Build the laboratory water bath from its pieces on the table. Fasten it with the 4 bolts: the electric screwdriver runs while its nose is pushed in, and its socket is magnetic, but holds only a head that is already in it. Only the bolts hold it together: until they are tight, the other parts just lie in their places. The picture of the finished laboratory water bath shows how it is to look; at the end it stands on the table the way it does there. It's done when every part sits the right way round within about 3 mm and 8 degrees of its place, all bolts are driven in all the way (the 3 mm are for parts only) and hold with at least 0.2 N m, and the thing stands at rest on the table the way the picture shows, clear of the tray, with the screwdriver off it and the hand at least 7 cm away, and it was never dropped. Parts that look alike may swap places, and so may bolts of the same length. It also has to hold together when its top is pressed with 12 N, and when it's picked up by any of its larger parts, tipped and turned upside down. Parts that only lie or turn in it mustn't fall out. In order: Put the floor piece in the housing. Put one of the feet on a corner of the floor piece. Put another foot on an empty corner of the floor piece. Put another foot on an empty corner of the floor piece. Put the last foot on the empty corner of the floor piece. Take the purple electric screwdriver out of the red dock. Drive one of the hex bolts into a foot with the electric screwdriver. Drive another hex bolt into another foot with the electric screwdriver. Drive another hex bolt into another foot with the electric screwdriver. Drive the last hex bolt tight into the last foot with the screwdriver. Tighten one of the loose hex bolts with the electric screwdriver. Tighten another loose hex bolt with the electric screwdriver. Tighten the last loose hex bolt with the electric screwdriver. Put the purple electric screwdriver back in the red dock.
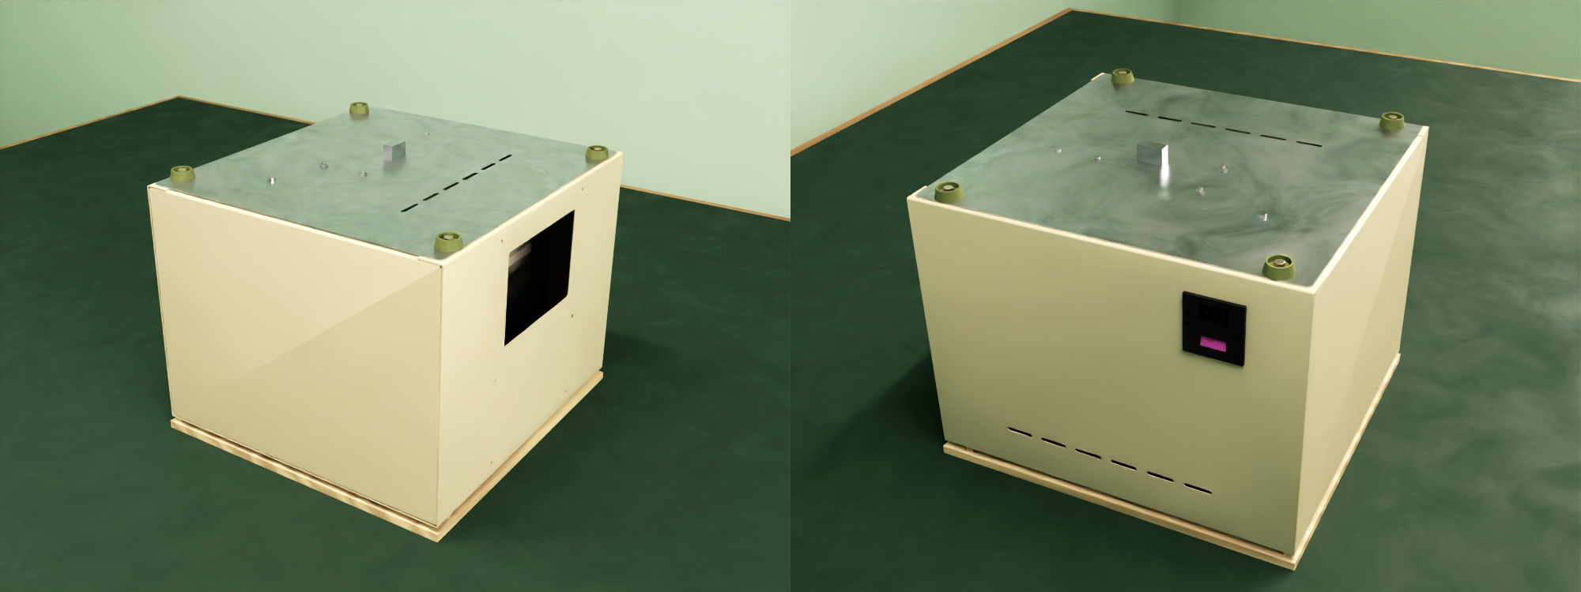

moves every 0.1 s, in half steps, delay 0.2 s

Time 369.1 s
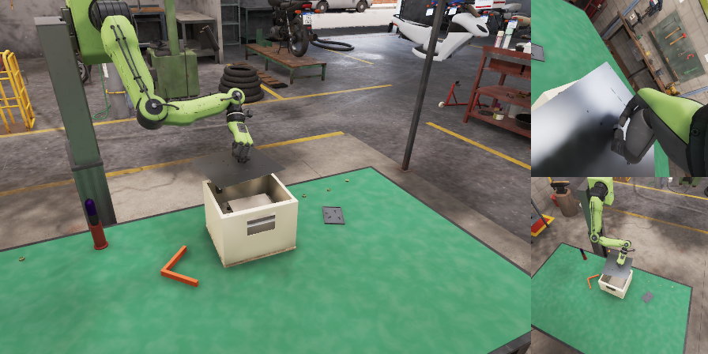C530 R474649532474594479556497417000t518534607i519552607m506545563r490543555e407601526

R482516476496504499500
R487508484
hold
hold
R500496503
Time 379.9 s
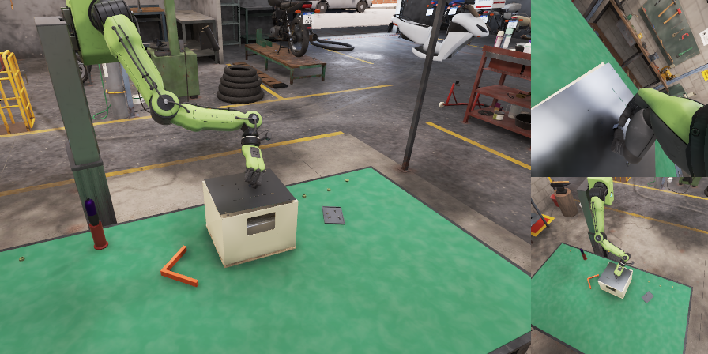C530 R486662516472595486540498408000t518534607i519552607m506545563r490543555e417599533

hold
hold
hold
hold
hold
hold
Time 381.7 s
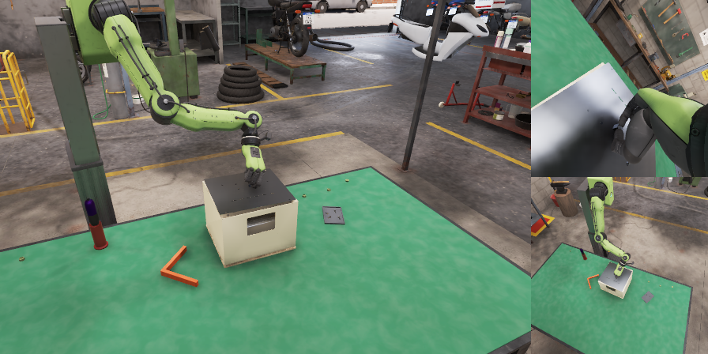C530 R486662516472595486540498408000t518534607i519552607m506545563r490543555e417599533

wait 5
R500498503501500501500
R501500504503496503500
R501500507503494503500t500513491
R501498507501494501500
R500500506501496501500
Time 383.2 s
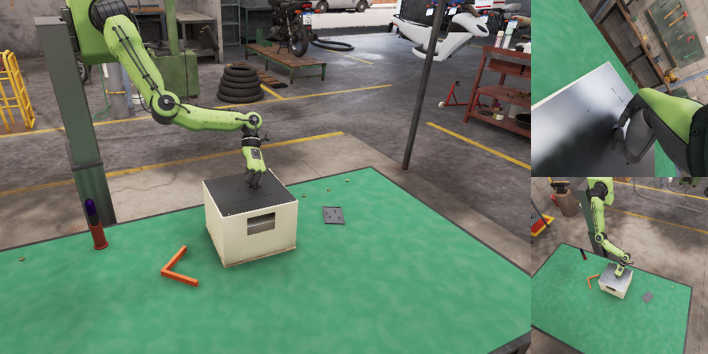C530 R486664517470595486544501410000t518534607i519552607m506545563r490543555e417599533

hold
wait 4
R500504500
hold
hold
hold
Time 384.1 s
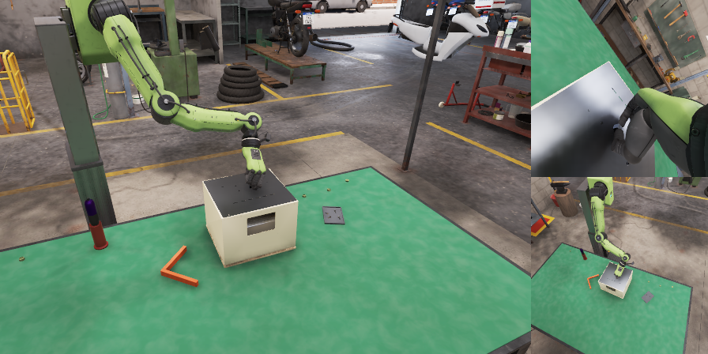C530 R486664517471595487544501410000t518534607i519552607m506545563r490543555e417599534

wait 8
R500502500
R500500500
R500496500
R500494500
R500492500
R500490500500502500500
hold
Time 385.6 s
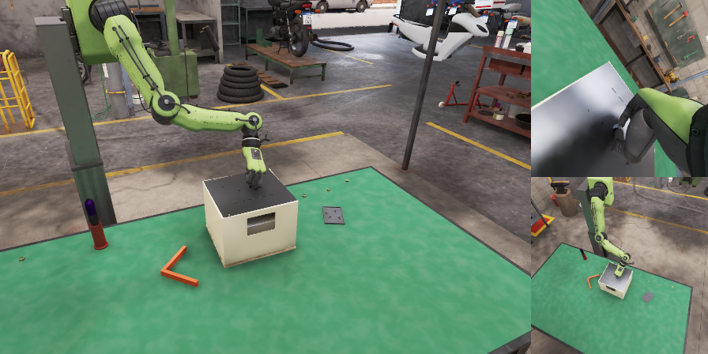C530 R486664517471595486544500410000t518534607i519552607m506545563r490543555e417599533

R499496501500502500500
R499500501t499513491
R500502503
R501502501
R501502501501500499500
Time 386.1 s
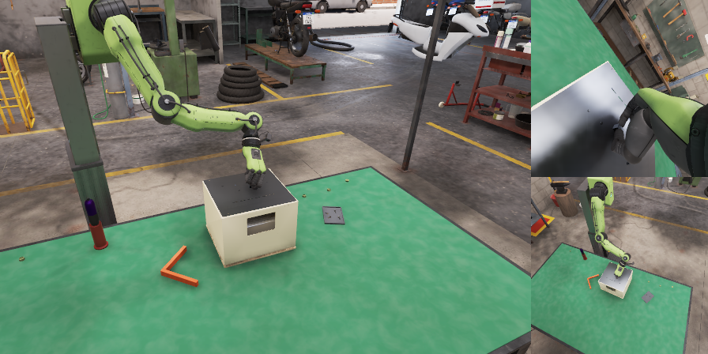C530 R486664517470594487542500409000t517534607i519552607m506545563r490543555e418599534

R500504503
hold
hold
hold
hold
hold
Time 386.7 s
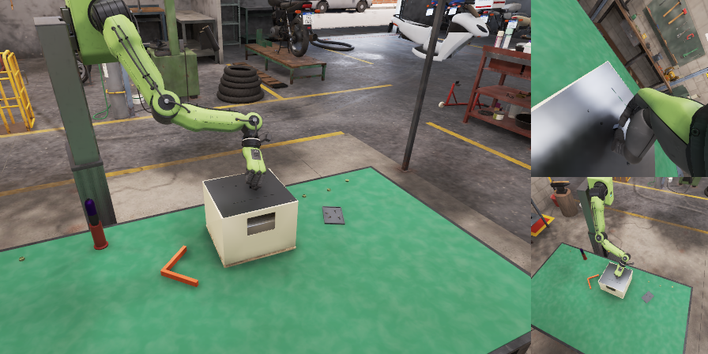C530 R486664517471595487542501409000t517534607i519552607m506545563r490543555e418599534

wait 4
Rt500516491i504481486
Rt504515492i502488496
Rt507513495i500498504
Rt506511496
R497510494
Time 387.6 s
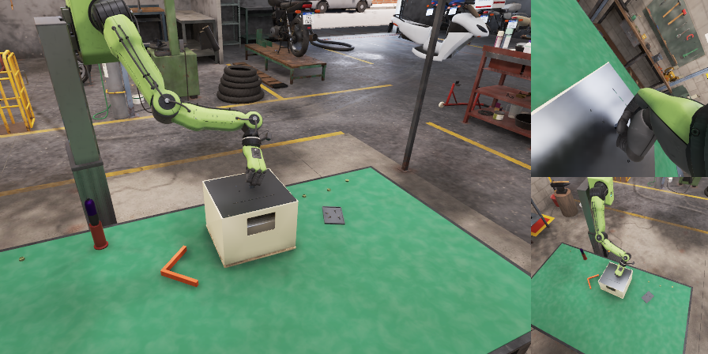C530 R486664518471595487542500409000t514543601i523536596m506545563r490543555e418599534

Rt506508497i499502504
R496508496t506505499i499505505m500500501r500499501
R496506496500500503500t505503499i498505505m500500502r500499502
R496502496t505502500i498506506m500499503r500499503
hold
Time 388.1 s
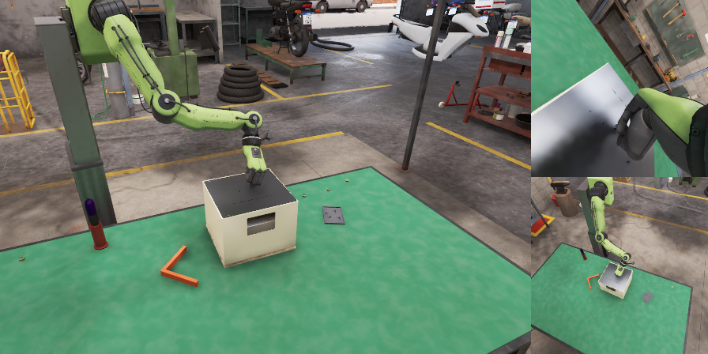C530 R487663518471595487542500409000t513544602i522538598m506545564r490542556e418599534

R500500500500500500500t505497502i499509508m500499502r500499502
Rt505495503i499510508m500500503r500499503
Rt504494503i498511508m500500505r500499504
Rt505495502i498510507m500500505r500499504
Rt505496502m500500504r500499503
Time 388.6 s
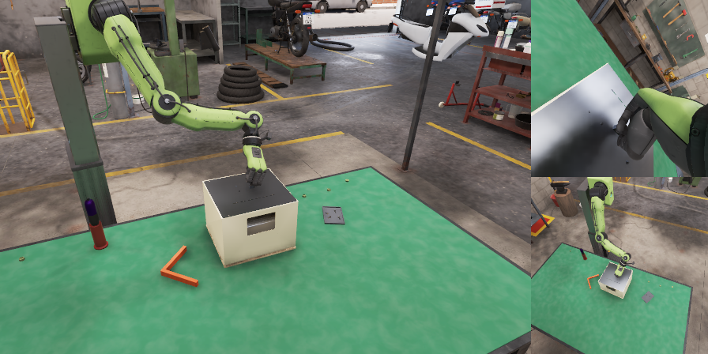C530 R487663517471595487542500409000t513544603i522540600m506544569r490541561e418599534

Ri498509506r500500502
Rt504495502i498510506
Rt503490504i497517508m500500501r500500501
Rt502484504i496524508m500500502r500500501
Rt503482504i496526506r500500502
Rt504486502i496522505r500500501
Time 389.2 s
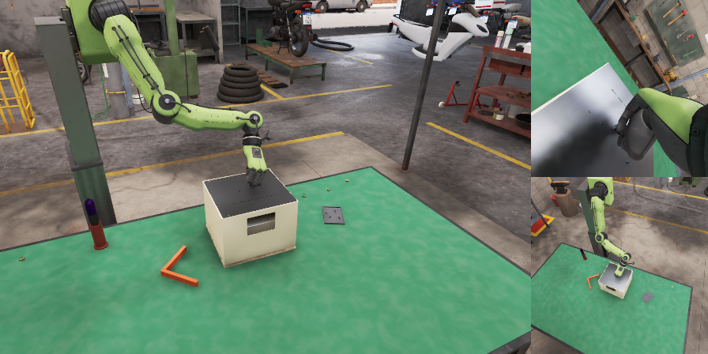C530 R487663517471595487542501409000t512544603i521542601m507544573r490540565e418599534

Rt503494500i498512502
Ri499503501
Ri500499500
hold
hold
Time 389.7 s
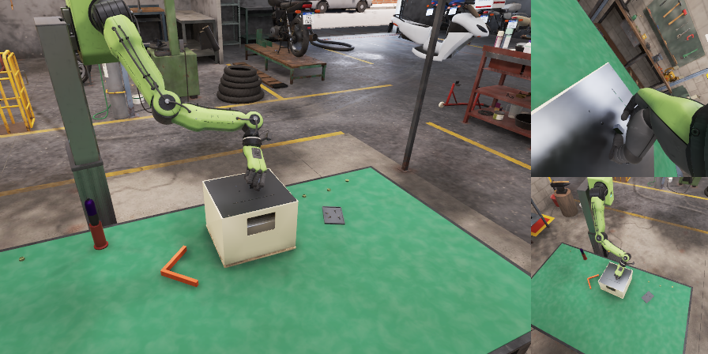C530 R487663517471595487542501409017t517525606i517570608m507544574r490540566e418599534

hold
hold
hold
hold
hold
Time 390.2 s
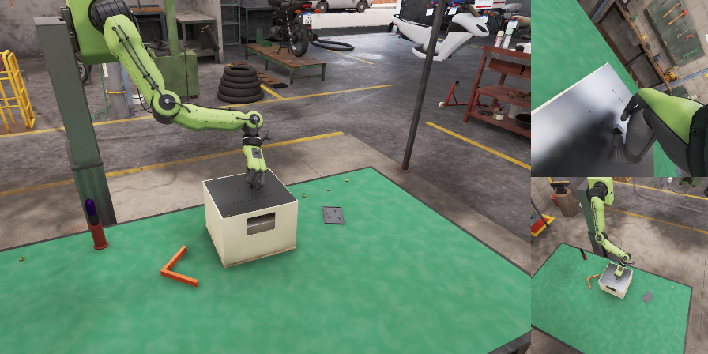C530 R487663517471595487542501409016t517525606i517569608m507544574r490540566e418599534

hold
R500492500
R500474500497500500500
R500462500494500500500
R500458500494500500500
R499468501496500501500
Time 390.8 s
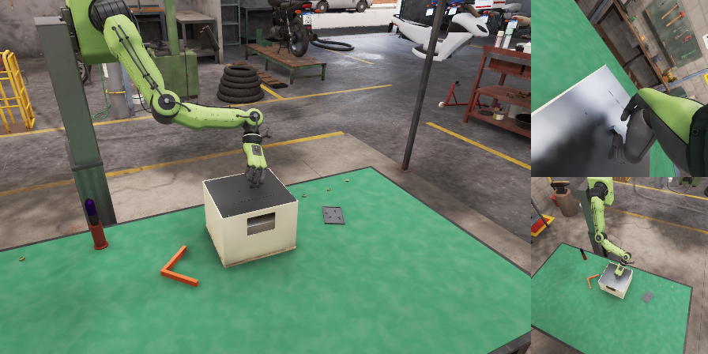C530 R487660517471595485543499409016t517525606i517569608m507544574r490540566e418598533

R499484501
hold
hold
hold
hold
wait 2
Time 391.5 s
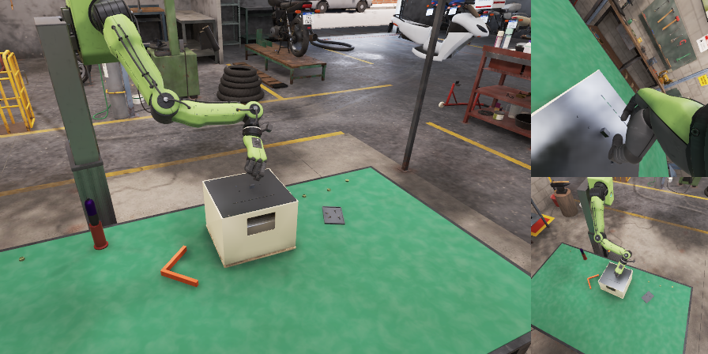C530 R487654517470594483543497410016t517525606i517569608m507544574r490540566e418597531

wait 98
R497512503501502499500
R493530507504504499500
R491538508504504499500
R494534506504504499500
R497526503504502499500
R500520503
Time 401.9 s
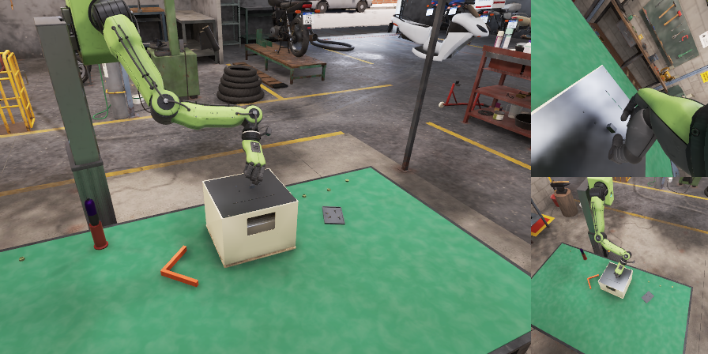C530 R485660519471595486540499408016t517525606i517569608m507544574r490540566e417599533

R500514503503500500500
hold
R499500504
hold
R497500503
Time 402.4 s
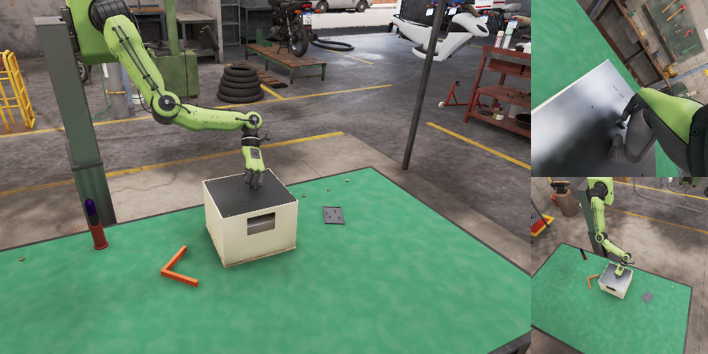C530 R485664519471595489539501408016t517525606i517569608m507544574r490540566e417600535

R497500503
R499500504
hold
hold
hold
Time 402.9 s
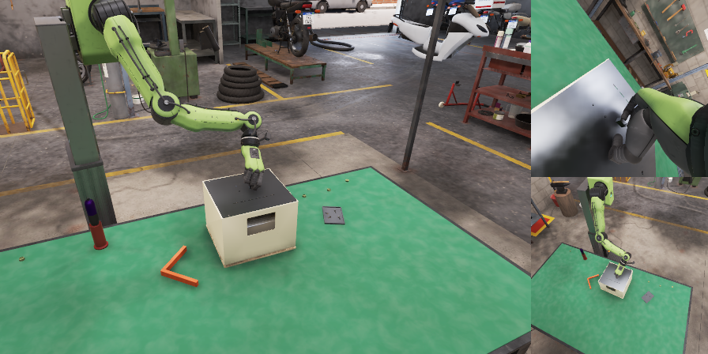C530 R485664520471595489540501408016t517525606i517569608m507544574r490540566e417600535

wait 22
Ri500499499
hold
hold
hold
hold
hold
hold
hold
hold
Ri500500501
hold
hold
hold
hold
hold
Ri500500499
hold
hold
hold
hold
hold
hold
hold
hold
hold
hold
hold
hold
hold
R499500501
R497500503
hold
Ri500499500
R499498501
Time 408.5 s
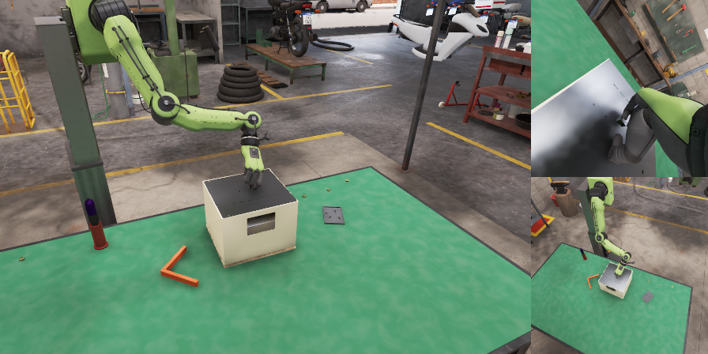C530 R485664520471595489540501408017t517525606i517570607m507544574r490540566e417600535

hold
hold
Ri500499500
hold
hold
hold
hold
Ri500499500
hold
hold
hold
hold
hold
hold
hold
hold
Ri500498500
hold
hold
hold
hold
Ri500499499
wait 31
R500500503
R499500504
hold
R497500503i500499500
hold
hold
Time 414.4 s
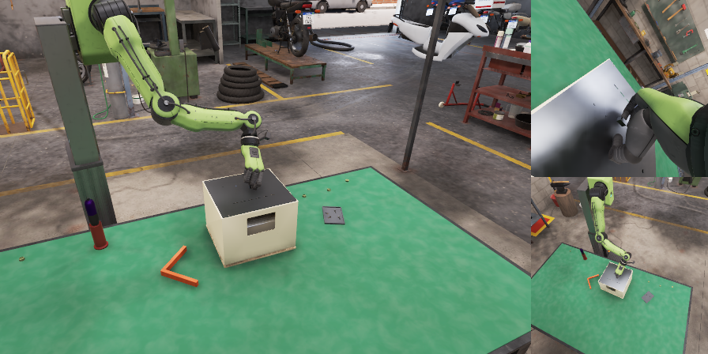C530 R484664521471595489540501408016t517525606i517569608m507544574r490540566e417600535

hold
hold
Ri500498500
hold
hold
hold
Ri500498499
hold
Ri501497499
hold
hold
Ri500498499
hold
hold
hold
hold
hold
hold
Ri500498499
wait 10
Ri500497499
hold
hold
hold
hold
Ri500498499
hold
hold
hold
Ri500499500
hold
hold
R499498501
hold
Ri500498499
hold
hold
hold
hold
hold
hold
hold
R503488497
R504472490494500500500i500498499
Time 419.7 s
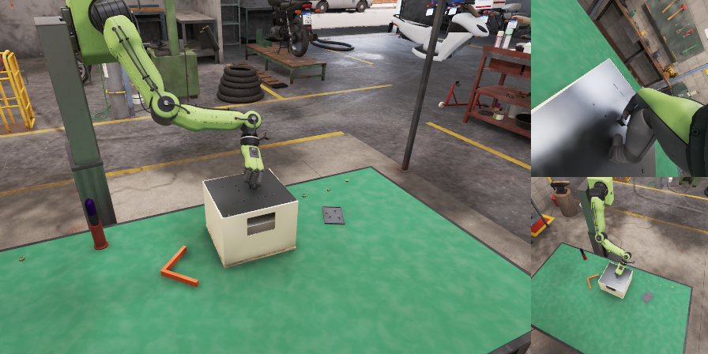C530 R484664521471595489540501408016t517525606i517569608m507544574r490540566e417600535

R504460490494500500500
R501458496494502500500i500501500
R500470500496502501500i500501501
R499488501499500501500
hold
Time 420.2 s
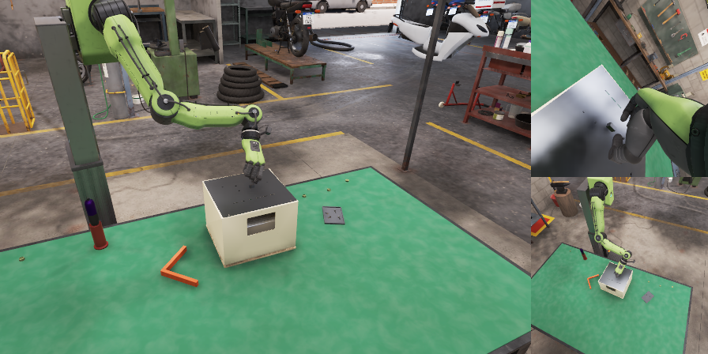C530 R485657519471595485539498408016t517525606i517568607m507544574r490540566e417598532

hold
hold
hold
R500500500
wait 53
R500490511500498500500
R503474528501496501500
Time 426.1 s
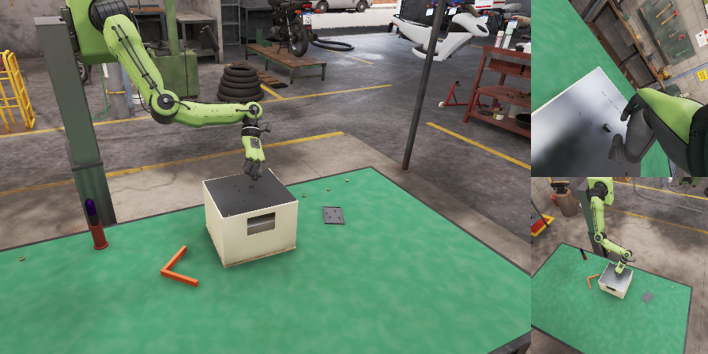C530 R485655519470594485539497408016t517525606i517569608m507544574r490540566e417598532

R504476544504488504500
R505492557507476504500
R502504562510468504500
R501506561510466501500
R498508561510466501500
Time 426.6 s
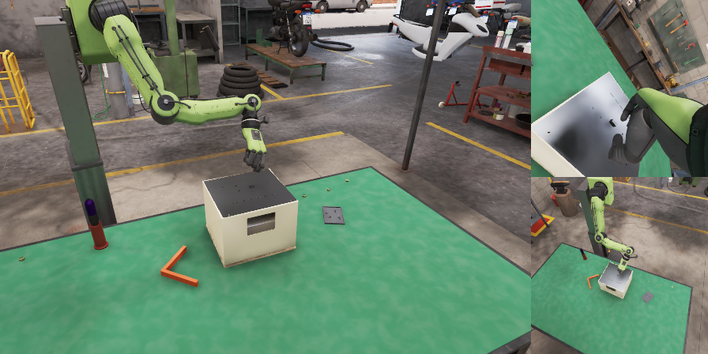C530 R486652531470594485554503416016t517525606i517569608m507544574r490540566e416600534

R498510561510466501500
R497512562510466501500
R494512562508466500500
R492512564510466499500
R492514564510466499500
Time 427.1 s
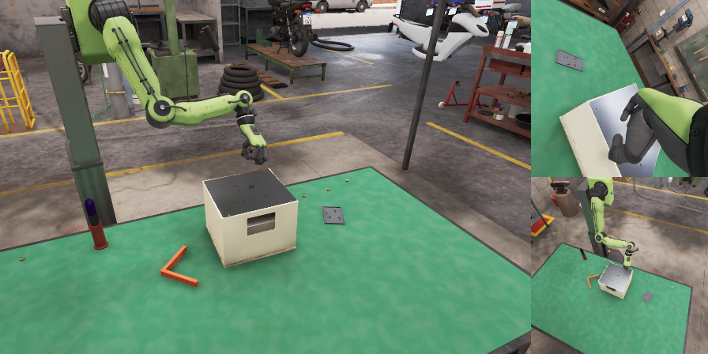C530 R485654546474595484576510436016t517525606i517569608m507544574r490540566e412604536

R490518564510466499500
R487522564510466499500
R483526565510466499500
R478528566510466499500
R477530568510466499500
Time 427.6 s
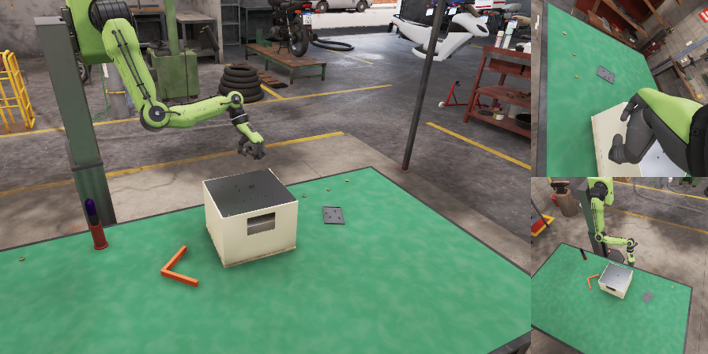C530 R482660565481597486594514468016t517525606i517569608m507544574r490540566e404610541

R474536568510466499500
R471538570511466497500
R468538570511466494500
R464540572511466494500
R461540575511468494500
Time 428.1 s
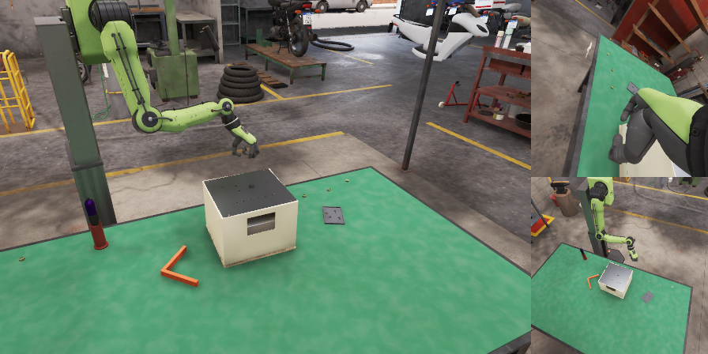C530 R476668581486598489599514497016t517525606i517569608m507544574r490540566e396615547

R457540576513468493500
R454542579513468490500
R454538573511472489500
R461530563510476490500
R473520544506484494500
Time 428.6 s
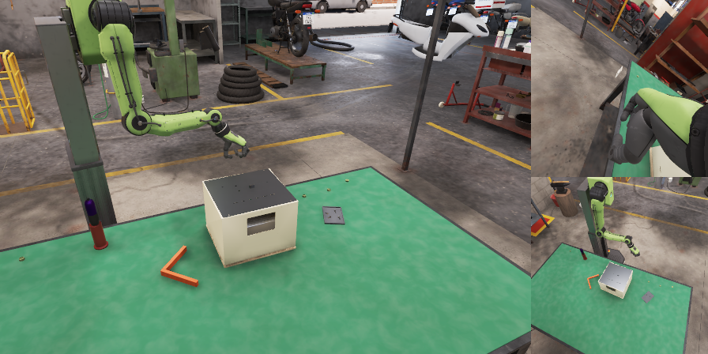C530 R464680603497600497595504531016t517525606i517569608m507544574r490540566e381620558

R487508521503494497500
hold
hold
hold
hold
